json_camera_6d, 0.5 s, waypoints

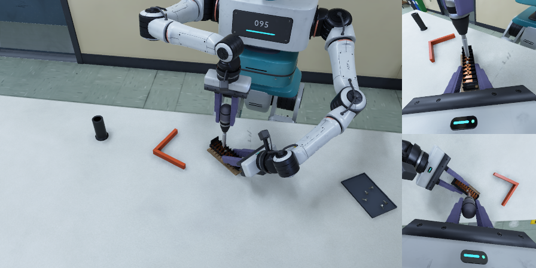R 78 -46 1172, 0 71 70, -94 -24 24, 35. L 102 74 1251, -53 -4 85, 77 -45 45, 38. Base. Camera 961, 0 -71 -70
{"right": {"position": [0.078, -0.046, 1.172], "rotation": [-0.337, 0.664, -0.667, -0.942, -0.235, 0.241], "gripper": 0.035}, "left": {"position": [0.102, 0.074, 1.251], "rotation": [-0.368, -0.891, -0.266, 0.767, -0.453, 0.454], "gripper": 0.038}, "base": [0.000, 0.000, 0.000]}

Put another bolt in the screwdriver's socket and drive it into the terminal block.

{"right": {"position": [0.075, -0.045, 1.171], "rotation": [-0.337, 0.664, -0.668, -0.942, -0.235, 0.241], "gripper": 0.026}, "left": {"position": [0.102, 0.074, 1.251], "rotation": [-0.370, -0.890, -0.267, 0.766, -0.455, 0.454], "gripper": 0.028}, "base": [0.000, 0.000, 0.000]}
